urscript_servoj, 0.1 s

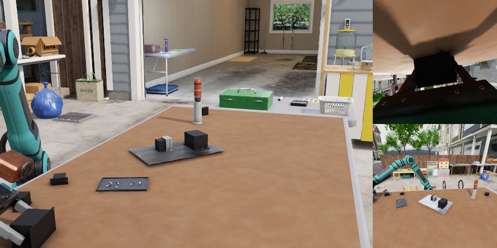R joints 66 24 97 66 60 -110, 566 -690 30, 83 9 -56, -12 99 0, 77. Camera 1116 -1372 475, -25 94 -25, 97 26 0
servoj([1.1474, 0.4212, 1.6940, 1.1603, 1.0421, -1.9157])
rq_move(77)

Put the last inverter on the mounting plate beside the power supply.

servoj([1.1474, 0.4153, 1.6889, 1.1556, 1.0467, -1.9062])
rq_move(100)
